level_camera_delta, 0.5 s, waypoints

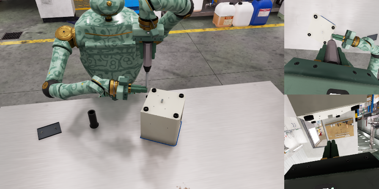R 11 629 750, 100 10 -1, 1 -1 100, 2. L 21 453 748, 0 100 1, -100 0 1, 33. Base. Camera 1667, 0 66 75, 100 0 0

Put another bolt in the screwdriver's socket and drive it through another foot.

R499490500500500499498 L500500501500500500490
